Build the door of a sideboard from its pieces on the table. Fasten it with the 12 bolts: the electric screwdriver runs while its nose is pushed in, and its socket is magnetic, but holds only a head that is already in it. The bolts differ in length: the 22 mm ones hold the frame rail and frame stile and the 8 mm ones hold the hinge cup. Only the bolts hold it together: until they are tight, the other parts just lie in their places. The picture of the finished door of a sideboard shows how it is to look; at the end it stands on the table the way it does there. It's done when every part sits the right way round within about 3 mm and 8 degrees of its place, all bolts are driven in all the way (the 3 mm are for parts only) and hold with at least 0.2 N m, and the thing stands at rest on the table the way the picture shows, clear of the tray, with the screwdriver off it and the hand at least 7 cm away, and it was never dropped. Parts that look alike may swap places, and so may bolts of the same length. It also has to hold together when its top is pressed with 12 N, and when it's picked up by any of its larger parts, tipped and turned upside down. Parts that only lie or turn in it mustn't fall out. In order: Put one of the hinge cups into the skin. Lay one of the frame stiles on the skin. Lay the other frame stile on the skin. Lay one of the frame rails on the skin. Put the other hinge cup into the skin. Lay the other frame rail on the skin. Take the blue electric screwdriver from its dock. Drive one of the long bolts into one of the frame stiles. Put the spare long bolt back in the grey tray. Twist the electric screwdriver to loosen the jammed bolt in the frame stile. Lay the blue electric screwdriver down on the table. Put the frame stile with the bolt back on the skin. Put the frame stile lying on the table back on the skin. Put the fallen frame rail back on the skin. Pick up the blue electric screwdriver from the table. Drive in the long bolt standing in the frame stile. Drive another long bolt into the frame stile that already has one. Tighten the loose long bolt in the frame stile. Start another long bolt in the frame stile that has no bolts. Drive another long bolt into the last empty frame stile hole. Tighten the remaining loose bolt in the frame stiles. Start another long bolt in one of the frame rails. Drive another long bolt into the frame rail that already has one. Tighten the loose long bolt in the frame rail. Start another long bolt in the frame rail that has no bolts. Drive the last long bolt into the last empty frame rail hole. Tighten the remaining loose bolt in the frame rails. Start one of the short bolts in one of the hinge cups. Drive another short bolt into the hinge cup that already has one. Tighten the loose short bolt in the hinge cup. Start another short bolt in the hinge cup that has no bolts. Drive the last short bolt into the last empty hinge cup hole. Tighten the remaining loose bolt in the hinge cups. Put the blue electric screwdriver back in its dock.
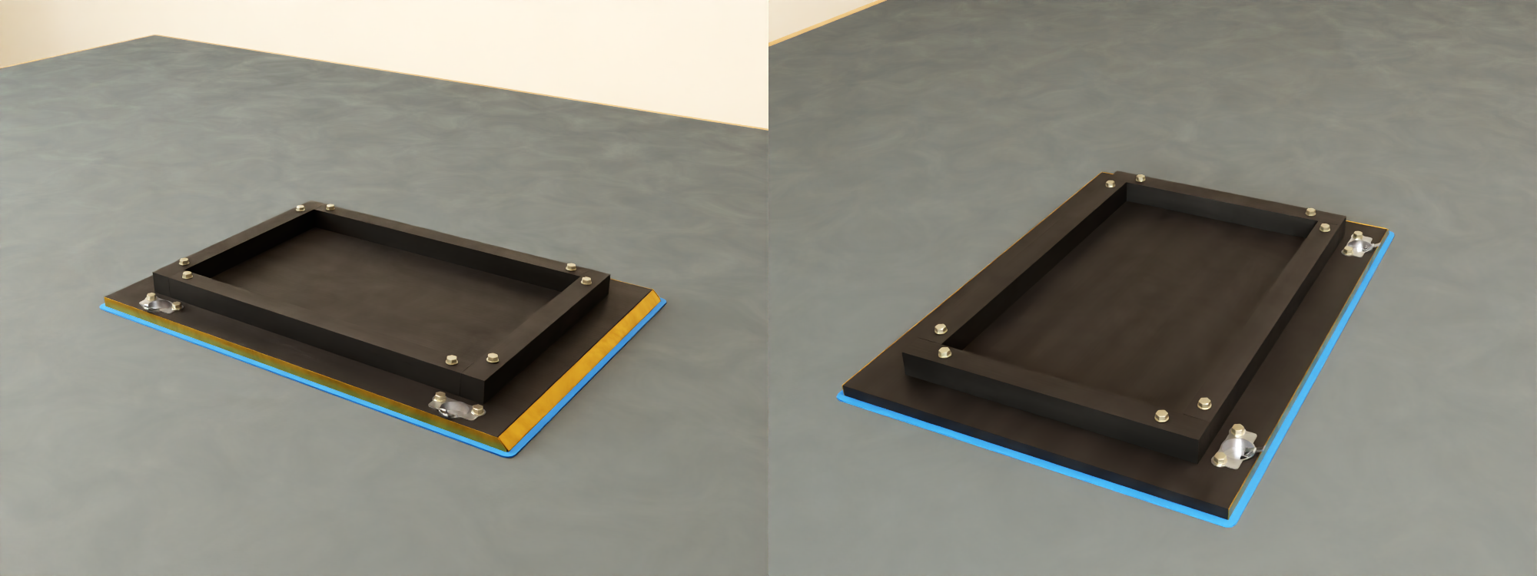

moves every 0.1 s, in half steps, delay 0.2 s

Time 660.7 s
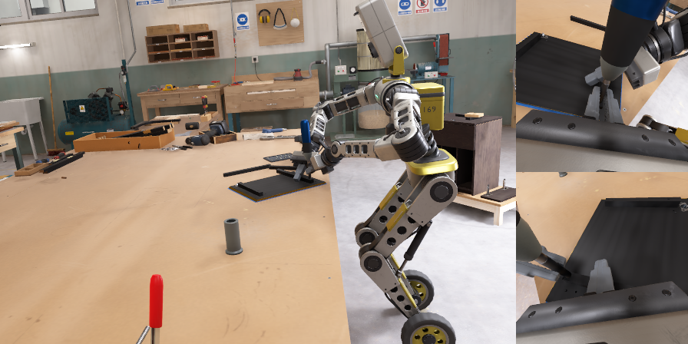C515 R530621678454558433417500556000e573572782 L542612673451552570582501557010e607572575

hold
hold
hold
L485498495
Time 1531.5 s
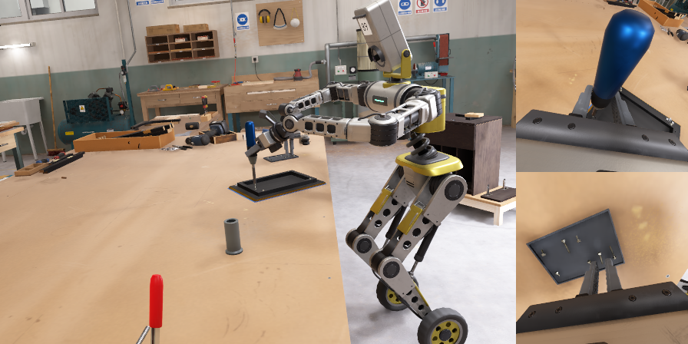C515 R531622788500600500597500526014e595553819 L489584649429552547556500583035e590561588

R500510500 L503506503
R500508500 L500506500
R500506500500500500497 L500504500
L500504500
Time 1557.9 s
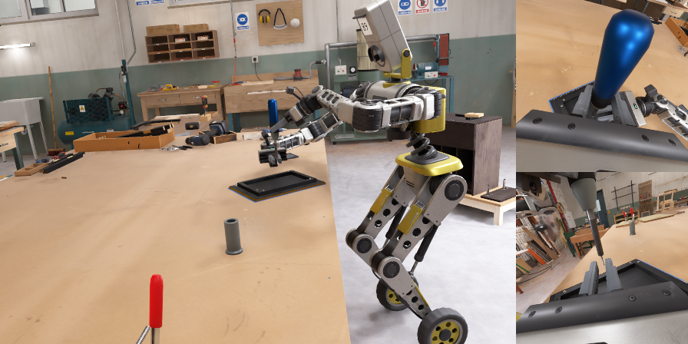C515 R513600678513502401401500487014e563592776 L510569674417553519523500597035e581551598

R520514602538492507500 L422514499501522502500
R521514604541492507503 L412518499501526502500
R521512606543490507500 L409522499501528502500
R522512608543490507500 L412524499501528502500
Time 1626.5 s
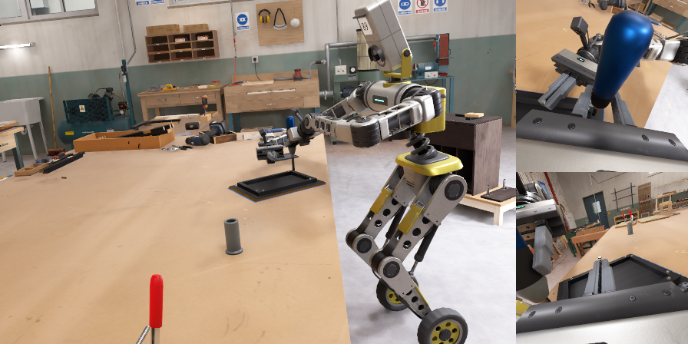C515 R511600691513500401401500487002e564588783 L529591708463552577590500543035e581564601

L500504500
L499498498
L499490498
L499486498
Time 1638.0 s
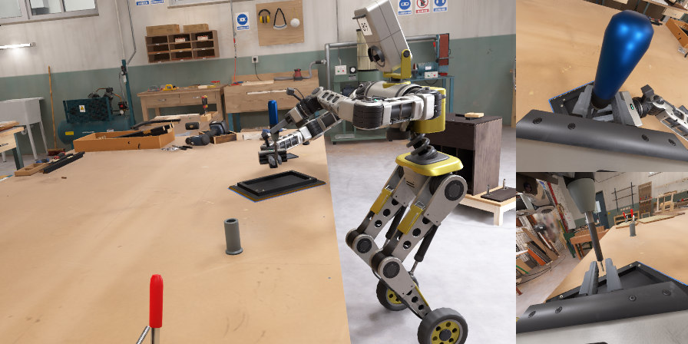C515 R513600673513500401401500487014e560590774 L510570674417552519522500598035e582550597

hold
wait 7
R499498508 L500496500
R499498520 L503492500
R499500538504500502500 L507490502500506500500
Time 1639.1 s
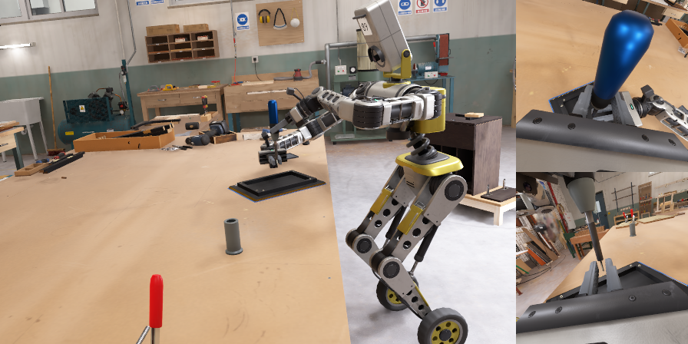C515 R513600673513500401401500487014e560590774 L510569674417552519522500598035e582549597

R500502558510500502503 L515492503500514500500
R501504581521500506500 L534502505499532498500
R505508594529498509497 L556512510498550494500
R507512603536498511500 L574520510498564494500
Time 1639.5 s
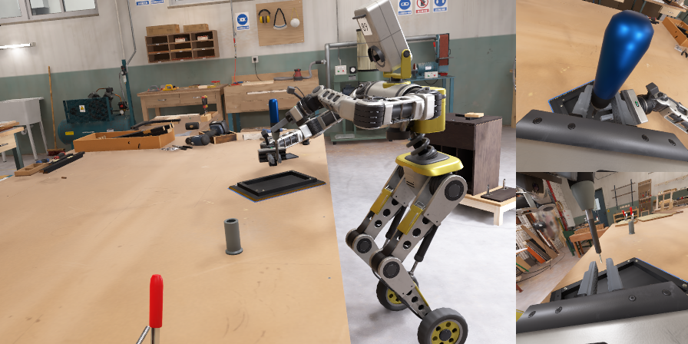C515 R512600681512504401401500487017e562588779 L512568674418552523526500596035e583549596

R508516607539498511500 L584526509499572498500
R509514608540496513500 L586530508501572502500
R509512608539496511500 L579530506505566503500
R508510610540496510500 L559530504507552505500
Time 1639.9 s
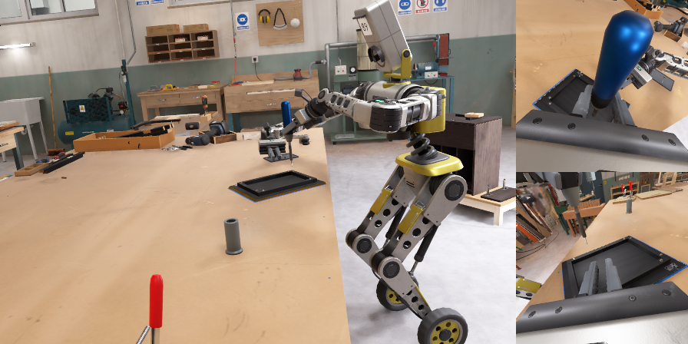C515 R513602699512525404401496487014e566578794 L523572676433555549559500581035e594551584

R506512611542496511503e527450540 L541534502505534503500
R505512610542496511500 L521530500503518500500
R508512610540494510497 L508520501
R508512610540494510500 L501510502500502500500
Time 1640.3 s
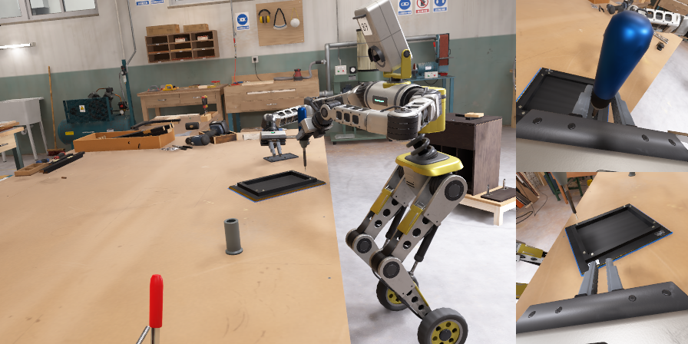C515 R515605725510556418402491482017e572567805 L539580677460552576588500547035e603557577

R506514611542494509500
R508514613542494509500
R506514614542494509500
R507514615542492509500
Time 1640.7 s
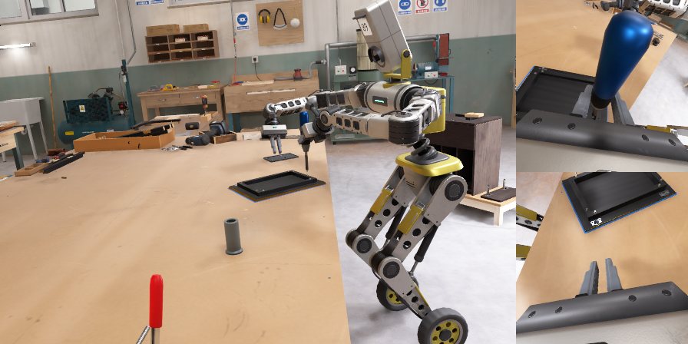C515 R516608749508579439404490475014e578561811 L540583678463552577590500544035e603559577

R507512615542492509503
R507510615542494509500
R506506614543494507497
R507510605539494506500
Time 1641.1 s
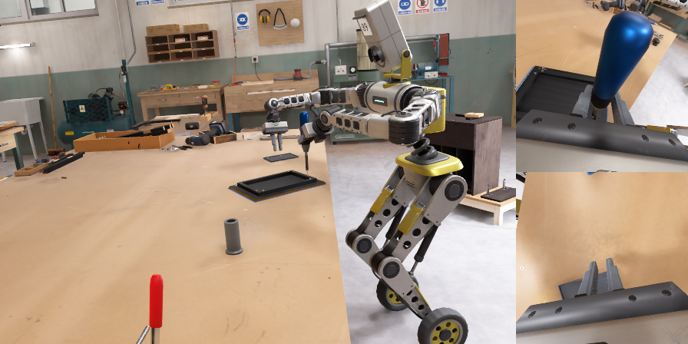C515 R518611774505594466406493468017e584557814 L540583678463552577590500544035e603559577

R508516591534494505500
R507524566524494503500
R502530538514496501500
R499528517508500501500
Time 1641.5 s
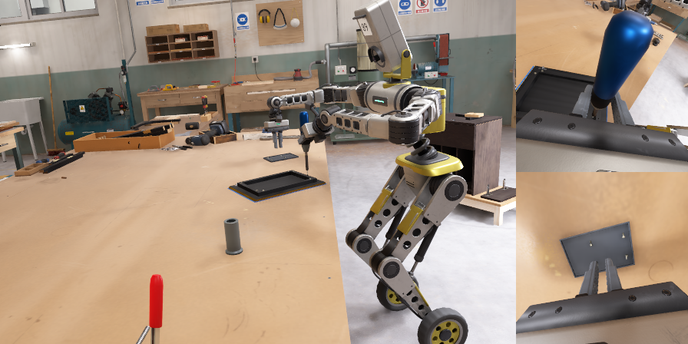C515 R519613796501600493407498463014e589556817 L540583678463552577590500544035e603559577

R501520504503500500503
R500510500
R500502500500500500497
hold
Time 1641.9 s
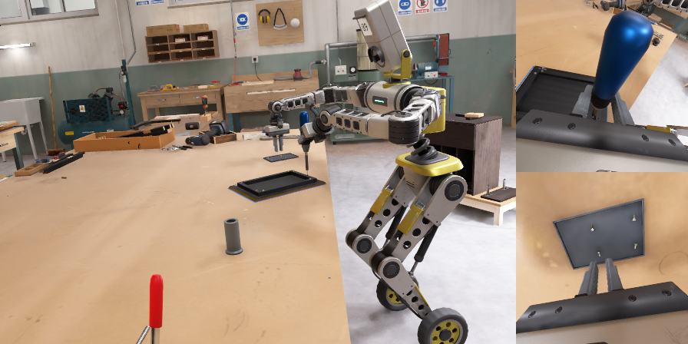C515 R519618801500600500408500461016e589556817 L540583678463552577590500544035e603559577

hold
hold
hold
hold
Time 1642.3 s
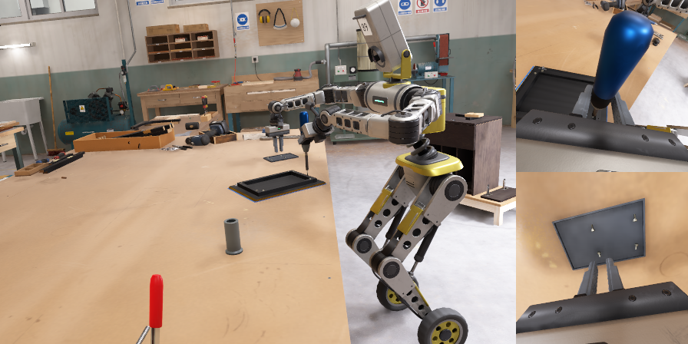C515 R519619801500600500408500461017e589556817 L540583678463552577590500544035e603559577

hold
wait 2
R501500502500500500503
hold
R500500500
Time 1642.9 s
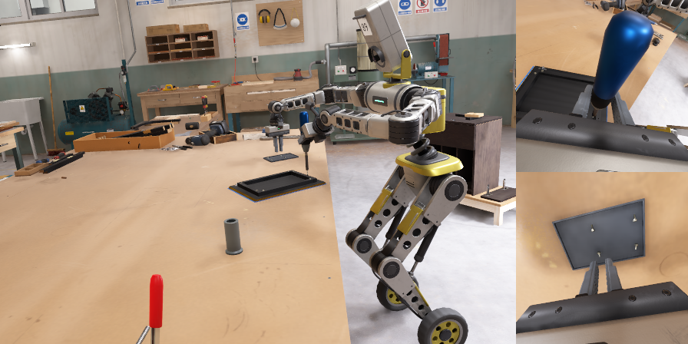C515 R519619801500600500408500461014e589556817 L540583678463552577590500544035e603559577

R500500500500500500497
hold
R500500500500500500497
hold
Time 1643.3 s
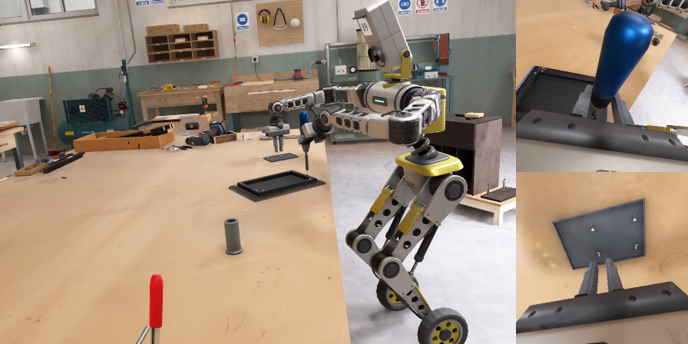C515 R519619801500600500408500461014e589556817 L540583678463552577590500544035e603559577

hold
hold
hold
hold
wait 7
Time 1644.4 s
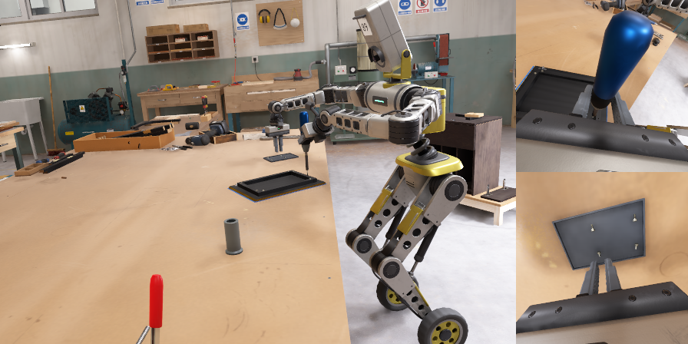C515 R519619801500600500408500461013e589556817 L540583678463552577590500544035e603559577

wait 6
R502502499 L503498500
R503506500 L507498502
R504512499 L510500505
R505518496 L515502508
R503520497 L516504510
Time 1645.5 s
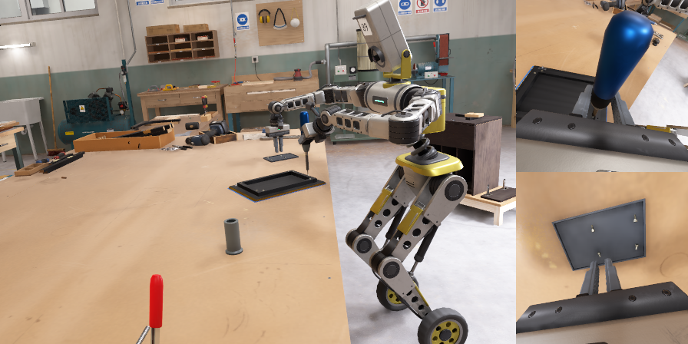C515 R520619801500600500408500461013e589556817 L541583678463552577590500544035e603559577

R502514499 L515506508
R500510500 L510506505
R500510500 L504506502
R500508500 L503506500
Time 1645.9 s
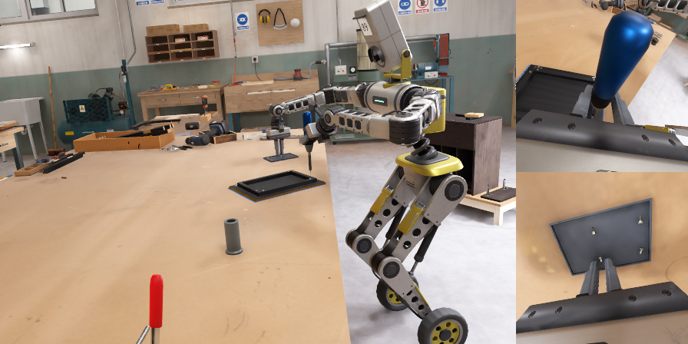C515 R520623801500600500408500461013e590557817 L543584680463552577590500544035e603559577

R500506500 L502506499
R500504500500500500497 L500504500
L499504498
R501504502500500500497 L500506500
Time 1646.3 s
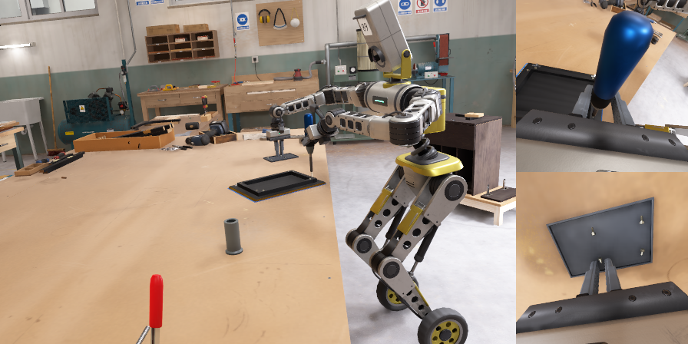C515 R520624801500600500408500461013e589557817 L544585680463552577590500544035e604560577

L500502500
R501504502500500500497 L500500500
hold
hold
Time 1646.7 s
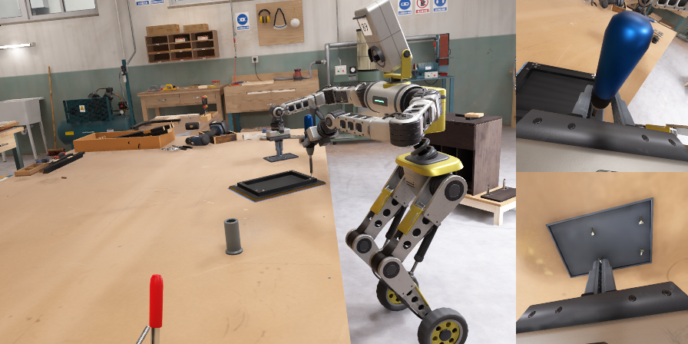C515 R520624801500600500408500461003e589557817 L544587680463552577590500544035e604561577

R500504500502500499507
hold
R500504500500500500500
hold
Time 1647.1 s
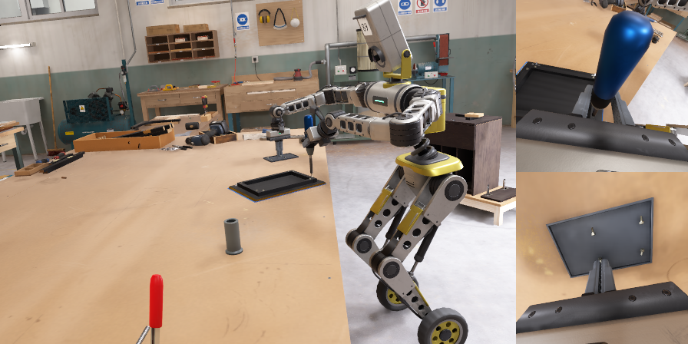C515 R520624801500600500408500461002e589557817 L544587680463552577590500544035e604561577

R500504500500500500507
hold
hold
hold
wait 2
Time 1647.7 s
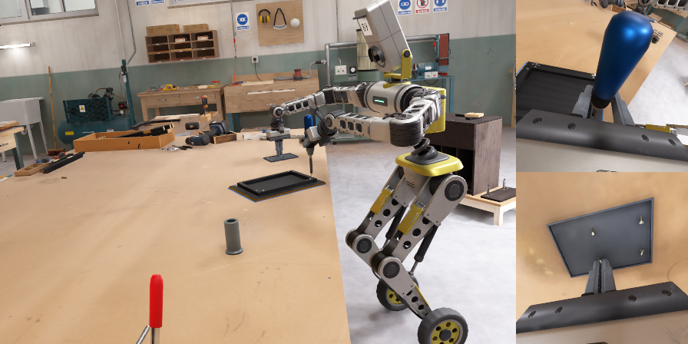C515 R520624801500600500408500461002e589557817 L544587680463552577590500544035e604561577

hold
hold
hold
R500498500
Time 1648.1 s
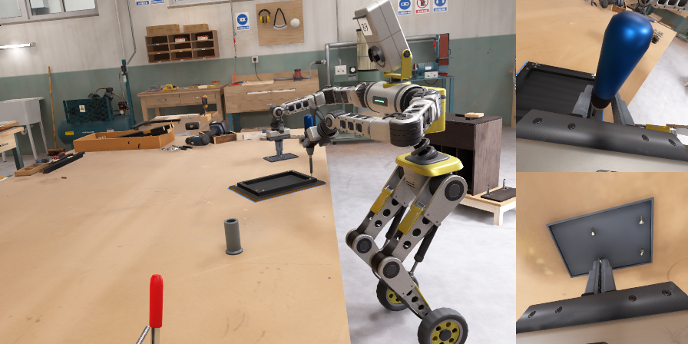C515 R520624801500600500408500461002e589557817 L544587680463552577590500544035e604561577

R500492500 L498502501
R498476501 L500504500e500494500
R498460501 L502504499
R500454500 L502504499
R502456499 L502506499
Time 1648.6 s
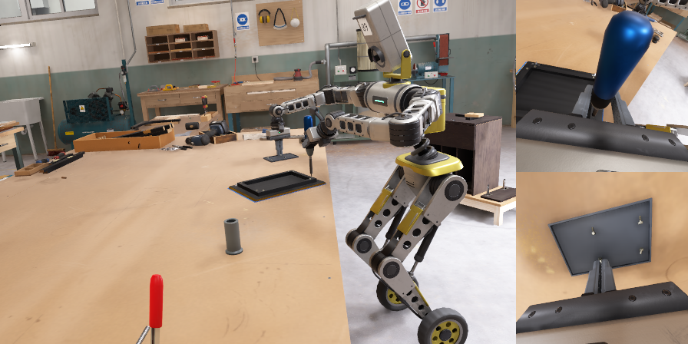C515 R520622801500600500408500461002e590557817 L544587680463552577590500544035e604560577

R499468498 L500504500
R499480498 L500502500
hold
R500498500
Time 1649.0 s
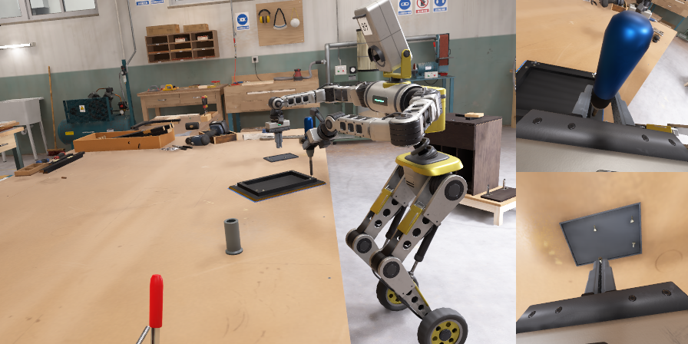C515 R520613801500600500408500461002e590555817 L544589680463552577590500544035e604560577

hold
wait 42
R500500497
R499498487494500500500
R498498470489502499500 L500500500
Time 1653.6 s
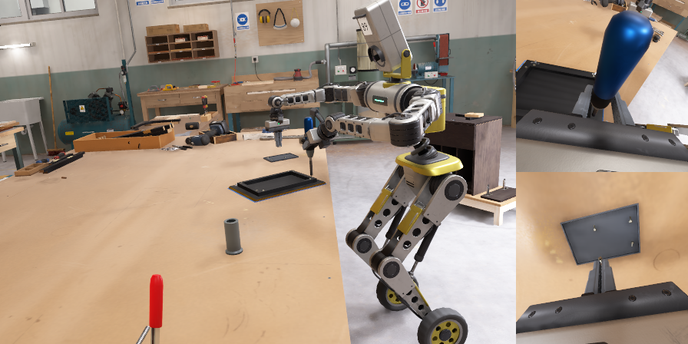C515 R520612801500600500408500461002e590555817 L544589680463552577590500544035e604561577

R496494443479504497500
R495492415469506495500
R493490397462508493500e478502490 L500500500
R491492392459508493500
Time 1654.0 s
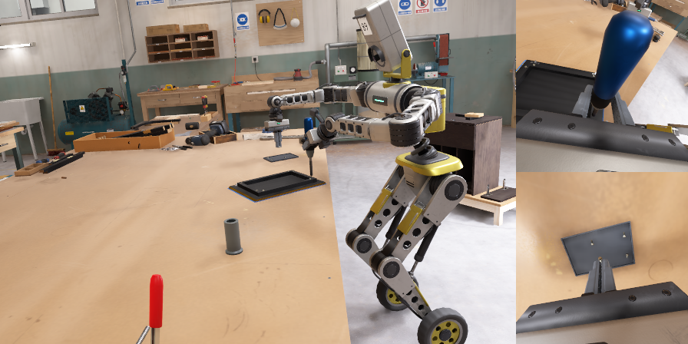C515 R519611792502599489407497463002e589556817 L544589680463552577590500544035e604561577

R488490389458508494500 L502500499
R491490386457508493500 L502500499
R491486383458506491500
R490488384457506490500 L500502500
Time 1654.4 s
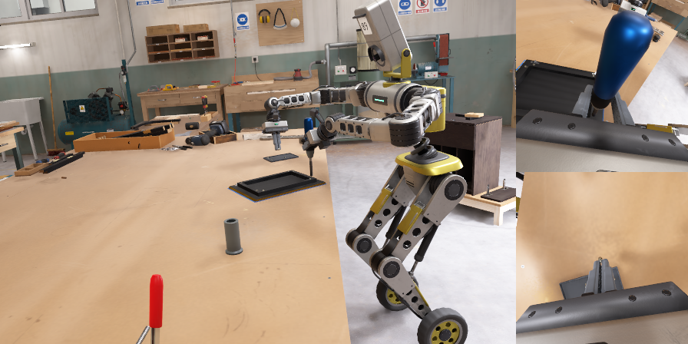C515 R517610768505592460405492470002e583557814 L544589680463552577590500544035e604561577

R488486386457506490500e469518479
R488486389457506490500 L500504500
R485482388458506491500
R488480389458506489500 L500504500
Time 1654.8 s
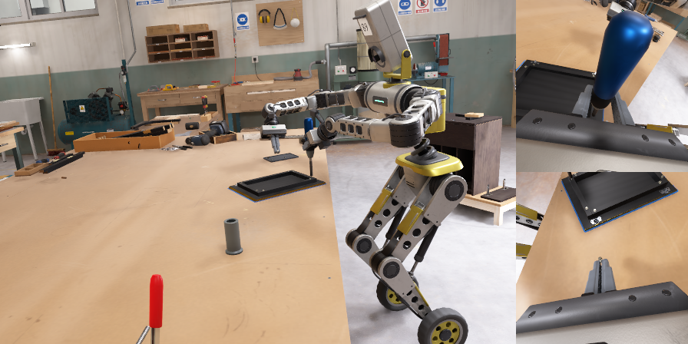C515 R515607744509575434403492477002e577561810 L544590680463552577590500544035e604561577

R490482387458506489500 L500508500
R488482389458506489500 L499510498499500498500
R489482390458504489500 L499510498
R491482392458504489500 L500512500
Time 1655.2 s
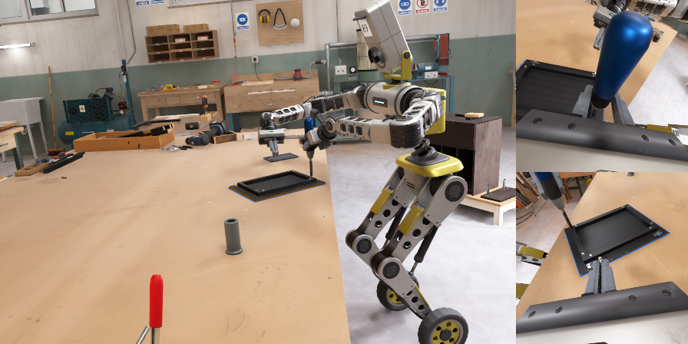C515 R513603720511550414402494483002e570567803 L544590680463552577590500544035e604562577

R493484400461504489500
R493488413467502489500 L500510500
R494492439475500493500 L500510500
R494494463485502495500
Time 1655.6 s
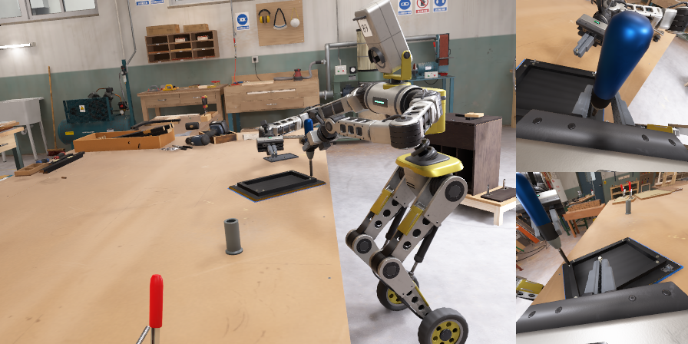C515 R511600700512525404401498487002e564578793 L544590680463552577590500544035e604562577

R497496484493502498500 L500510500
hold
R500500500
L500510500
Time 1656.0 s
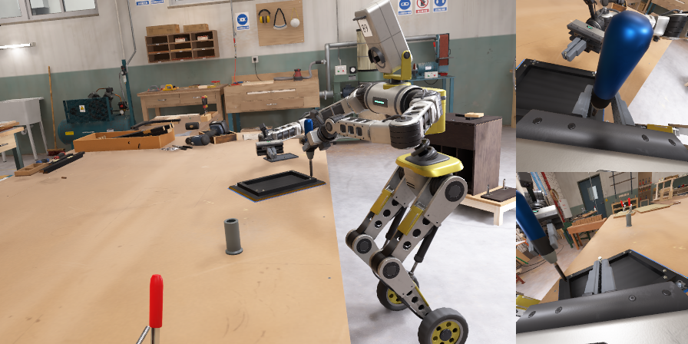C515 R510598690512512402401500487002e562583786 L544591680463552577590500544035e604562577

hold
L500512500
hold
hold
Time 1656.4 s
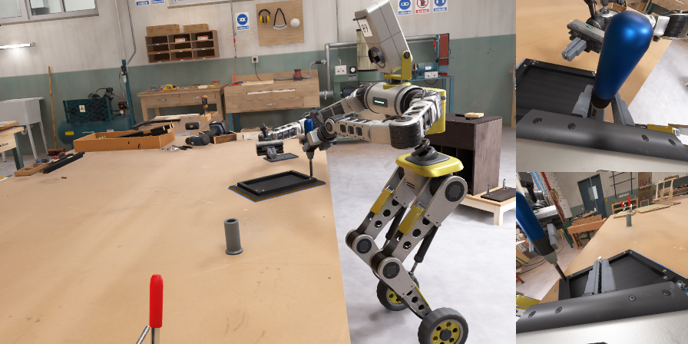C515 R511598690513512402401500487002e562583786 L544591680463552577590500544035e604562577

hold
hold
hold
hold
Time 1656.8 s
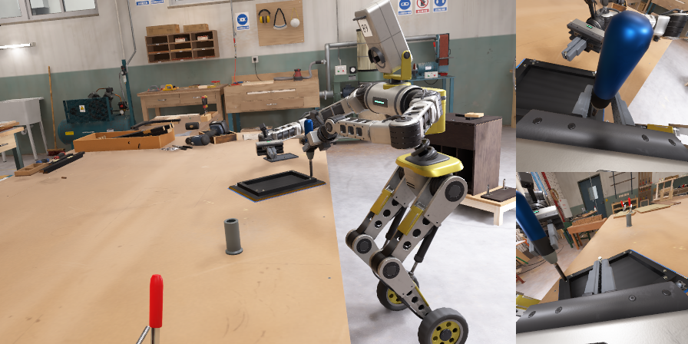C515 R511598690513512402401500487002e562583786 L544591680463552577590500544035e604562577

hold
L500510500
hold
L501512502
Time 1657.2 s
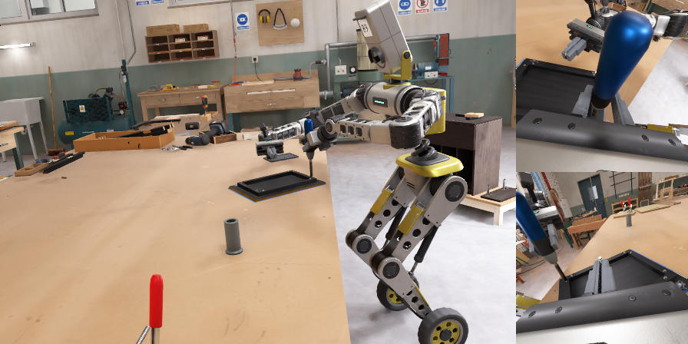C515 R511598690513512402401500487002e562583786 L544591680463552577590500544035e604562577

hold
L500510500
L500512500497500497500
hold
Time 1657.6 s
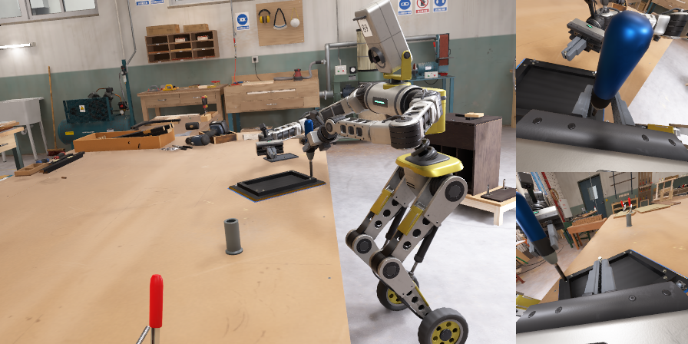C515 R511598690513512402401500487002e562583786 L544591680463552577590500544035e604563577

L502512499
hold
hold
hold
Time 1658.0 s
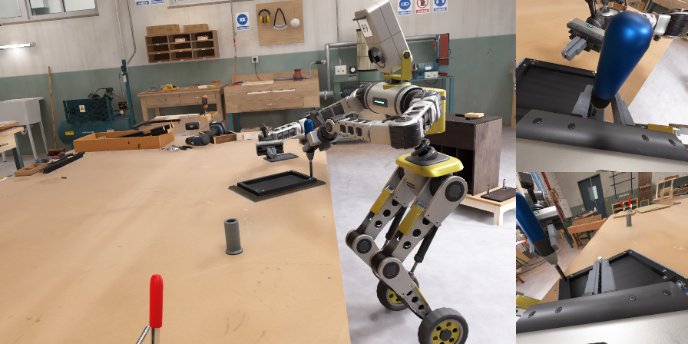C515 R511598690513512402401500487002e562583786 L544591680463552577590500544035e604562577

hold
hold
hold
L500512500
